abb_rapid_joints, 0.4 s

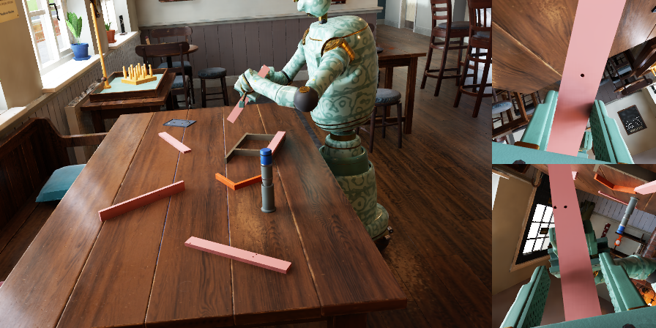R joints 37 39 -51 131 49 -29 -20, 432 18 207, 42 90 -10, -78 30 -55, 52. L joints 65 52 -59 114 122 -61 -65, 469 78 185, 4 -85 -53, 79 -30 54, 34. Torso joints 253. Base. Camera 568 2025 683, -4 -92 -39, -100 7 -6
T_ROB_R: MoveAbsJ [37.3,38.7,-51.2,131.5,49.3,-29.4,-20.5], vmax, fine, tool0;
T_ROB_R: g_MoveTo 52.0;
T_ROB_L: MoveAbsJ [65.4,51.8,-59.1,114.1,122.4,-60.6,-65.4], vmax, fine, tool0;
T_ROB_L: g_MoveTo 33.9;
Set_torso [253.4];
Set_base [0.0,0.0,0.0];

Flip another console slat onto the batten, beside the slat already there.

T_ROB_R: MoveAbsJ [46.6,54.2,-52.8,134.5,62.6,-29.4,-20.8], vmax, fine, tool0;
T_ROB_R: g_MoveTo 57.0;
T_ROB_L: MoveAbsJ [73.1,57.5,-64.0,111.8,127.5,-77.3,-55.5], vmax, fine, tool0;
T_ROB_L: g_MoveTo 23.9;
Set_base [0.2,0.1,0.0];
